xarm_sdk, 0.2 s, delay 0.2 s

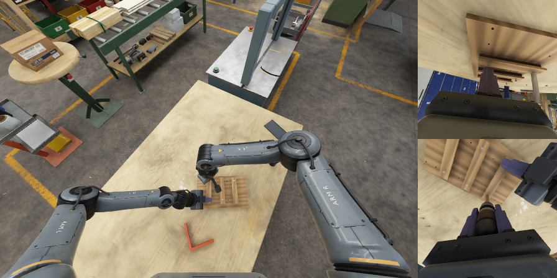R 366 3 158, 0 -2 -100, -66 75 -1, 35. L 258 0 57, 3 -66 -75, 100 3 1, 0. Base. Head 0 64. Camera 222 0 932, 44 0 -90, 0 -100 0
right.set_servo_cartesian([365.9, 2.7, 157.9, -179.3, -0.7, -138.7])
right.set_gripper_position(320)
left.set_servo_cartesian([258.1, -0.3, 56.9, 179.2, 41.7, 91.1])
left.set_gripper_position(0)
base.move(0.0, 0.0, 0.0)
head.move(0.1, 64.1)

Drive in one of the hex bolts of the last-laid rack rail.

right.set_servo_cartesian([365.3, 1.8, 153.2, -179.3, -0.3, -138.7])
right.set_gripper_position(230)
left.set_servo_cartesian([257.1, 0.7, 51.0, 179.2, 41.1, 91.2])
base.move(0.1, 0.1, 0.0)
head.move(0.2, 64.1)
